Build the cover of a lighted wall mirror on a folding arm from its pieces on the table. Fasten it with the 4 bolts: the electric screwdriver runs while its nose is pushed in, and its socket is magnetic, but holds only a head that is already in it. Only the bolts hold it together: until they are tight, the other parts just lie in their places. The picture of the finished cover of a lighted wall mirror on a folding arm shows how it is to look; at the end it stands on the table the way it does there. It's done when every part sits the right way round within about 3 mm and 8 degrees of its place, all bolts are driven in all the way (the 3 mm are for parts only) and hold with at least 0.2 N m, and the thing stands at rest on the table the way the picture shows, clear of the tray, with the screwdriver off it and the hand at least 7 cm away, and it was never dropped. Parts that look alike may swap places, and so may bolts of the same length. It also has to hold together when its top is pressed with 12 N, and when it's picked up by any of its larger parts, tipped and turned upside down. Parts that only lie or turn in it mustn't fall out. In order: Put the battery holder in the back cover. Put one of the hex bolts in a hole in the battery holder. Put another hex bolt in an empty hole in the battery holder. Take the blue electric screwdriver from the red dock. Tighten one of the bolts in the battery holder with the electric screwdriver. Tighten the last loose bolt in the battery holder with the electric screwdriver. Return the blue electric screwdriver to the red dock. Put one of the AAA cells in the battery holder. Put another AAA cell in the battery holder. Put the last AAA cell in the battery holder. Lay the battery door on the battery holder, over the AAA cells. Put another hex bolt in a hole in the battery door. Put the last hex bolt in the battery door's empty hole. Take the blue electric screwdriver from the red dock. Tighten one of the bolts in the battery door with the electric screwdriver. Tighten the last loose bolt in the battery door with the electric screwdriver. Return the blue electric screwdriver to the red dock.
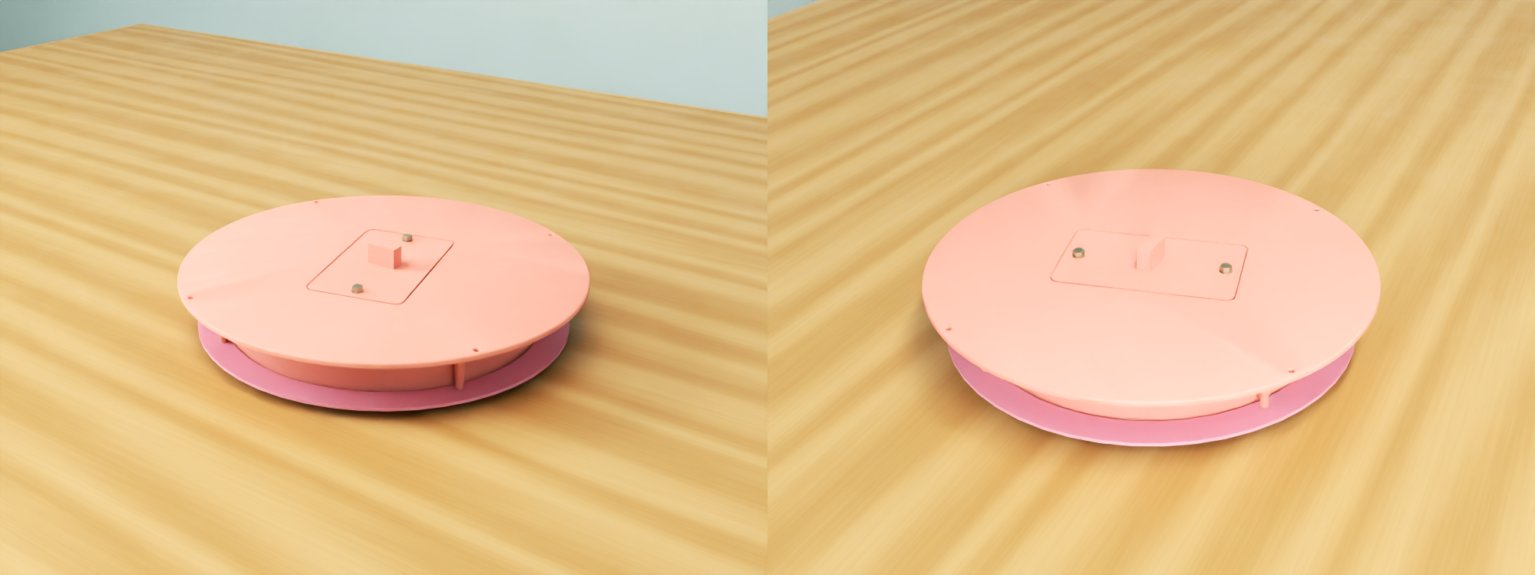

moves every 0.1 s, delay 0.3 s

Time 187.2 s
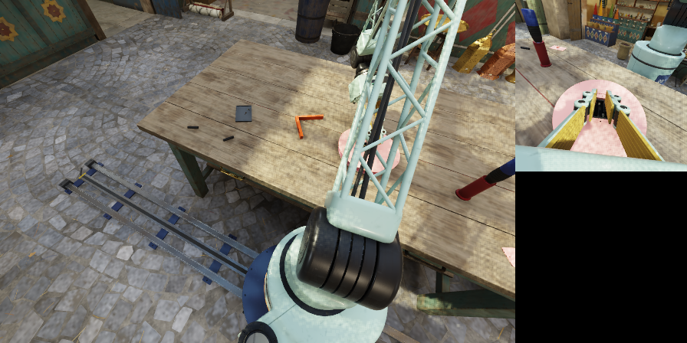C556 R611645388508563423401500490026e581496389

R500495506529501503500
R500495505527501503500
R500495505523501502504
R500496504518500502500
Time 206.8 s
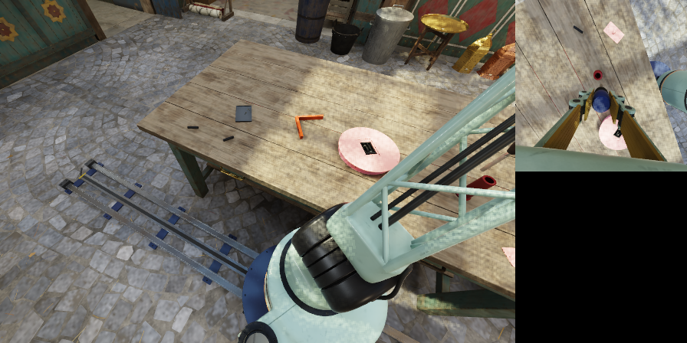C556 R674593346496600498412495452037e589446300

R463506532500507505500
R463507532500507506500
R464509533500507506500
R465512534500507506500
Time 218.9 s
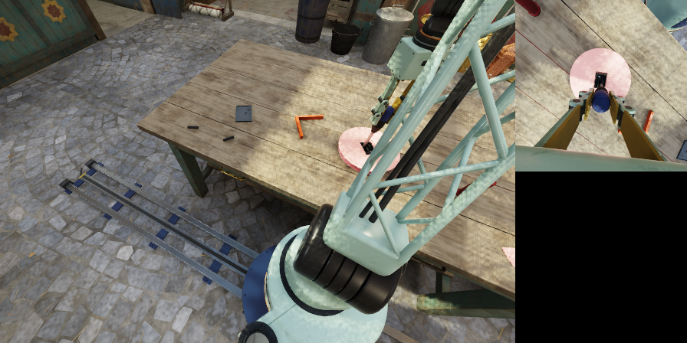C556 R608621390499600500401499489037e569447324

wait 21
R502505500499500503500
R505505500499500505500
R509505500499500507500
R510505499499500507500
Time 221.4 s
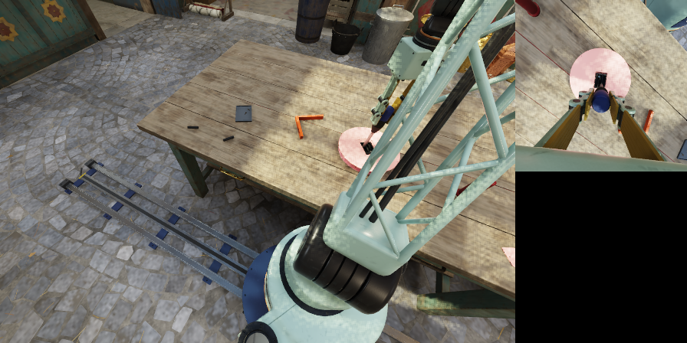C556 R608621391498600500401499489037e570447325

R512505499499500506500
R512505499499500506500
R514504500499500506500
R514506501498500506500
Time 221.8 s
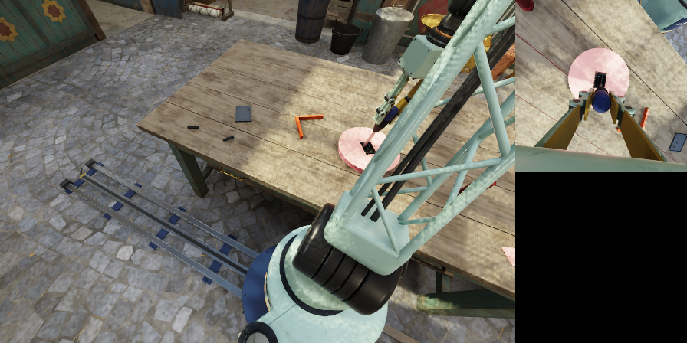C556 R613621391485599499402485489037e578450327

R514506501498500506500
R514507500499500505500
R513506500500500504500
R513506500500500504500
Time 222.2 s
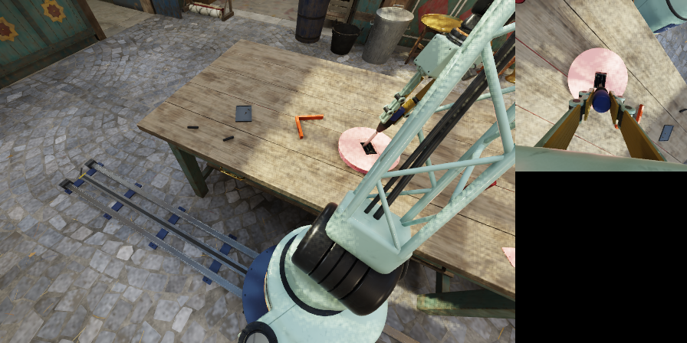C556 R618621391472596497405472490037e589455332

R512506500499500504500
R511507501499500503500
R509506501499500503500
R507505500500500501500
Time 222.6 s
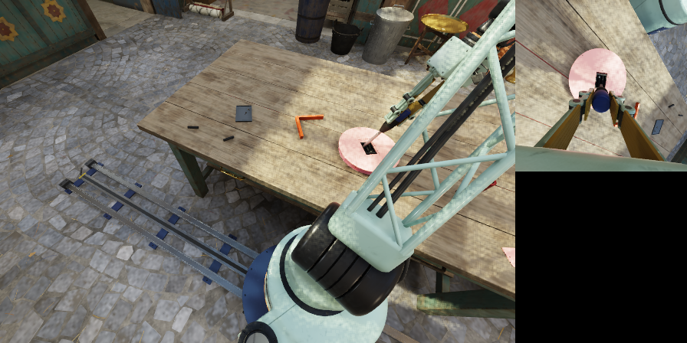C556 R623623392460592496409460490037e598461335

R502500499
R498497499
R497495500500500497500
R499495500
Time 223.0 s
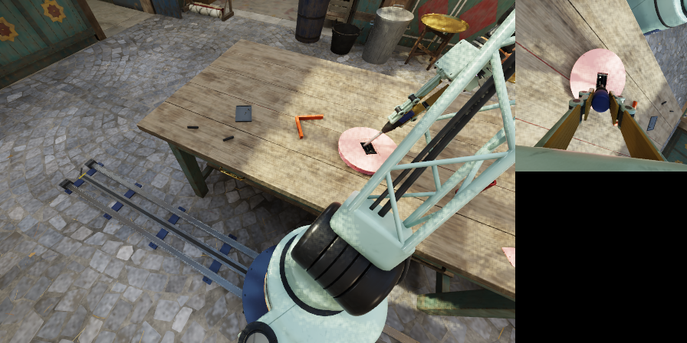C556 R625623392457590496410456491037e604464337

R501495500
R501494500
R500494500
R500494500
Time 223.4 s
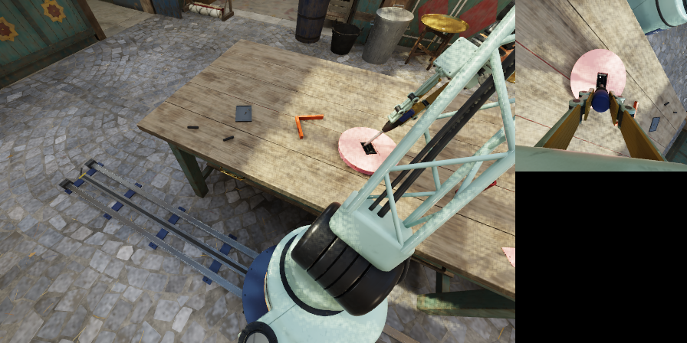C556 R625622392459591496410458491037e601462336

hold
hold
hold
hold
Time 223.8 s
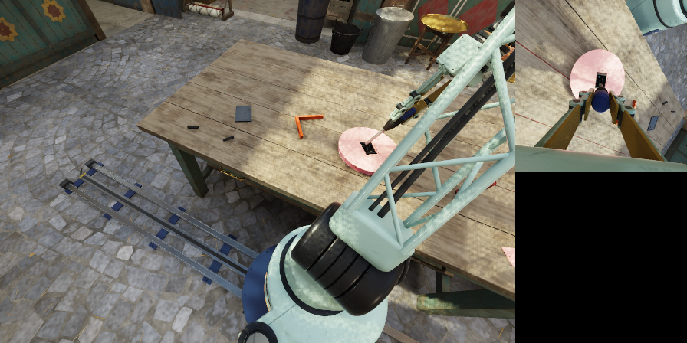C556 R625620392458591496410458491037e600462335

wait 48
R500498500
R500496500
R500494500
R499491503500500497500
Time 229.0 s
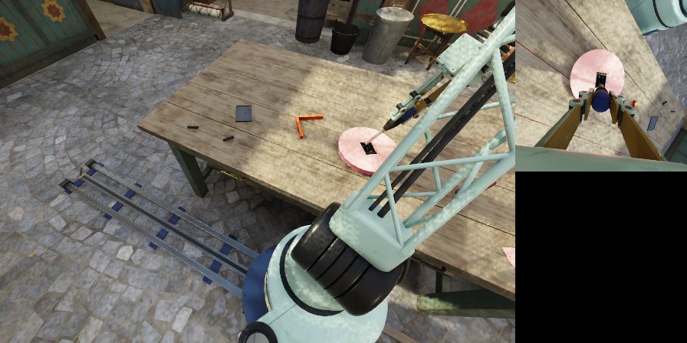C556 R625620392458591496410458491037e600462335

R497490507501500495500
R495489509501500493500
R496490509500500493500
R496492509500500494500
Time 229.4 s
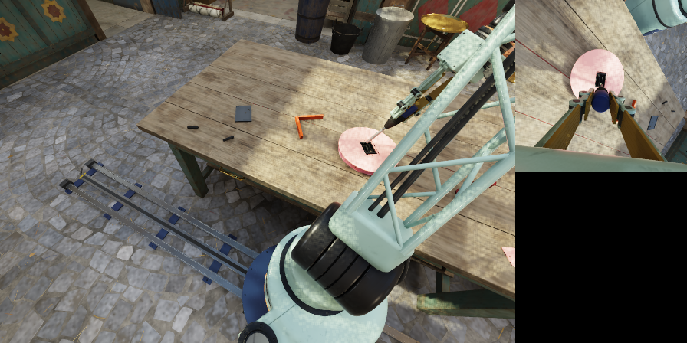C556 R624617393461592496408461490037e597460334

R497496508501500495500
R498498505
R499499502501500499500
hold
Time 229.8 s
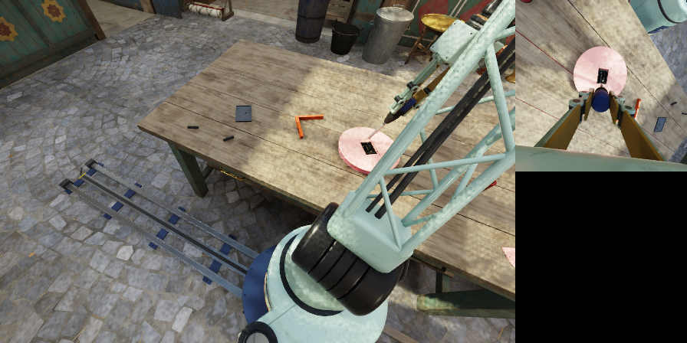C556 R623614397470595497405470490037e590456332

hold
hold
hold
hold
hold
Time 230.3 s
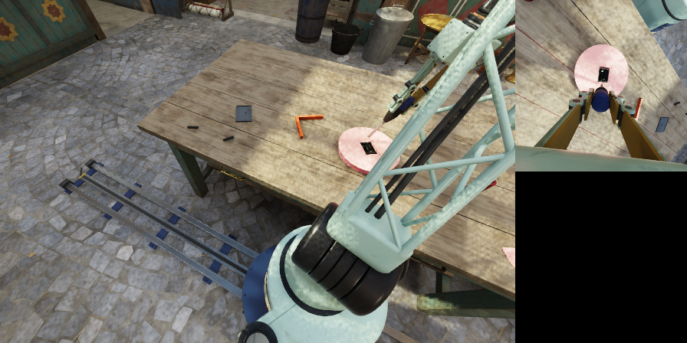C556 R622614397471596498405471490037e589456332

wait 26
R500499498
R501500494
R501500489
R502500484
R502499480
R502499479499500500500
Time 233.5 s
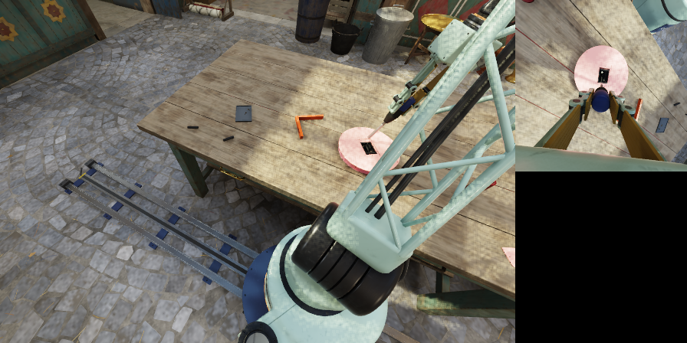C556 R623615395471596498405471490037e589455331

R502500480
R501502482
R501504487
R501506493
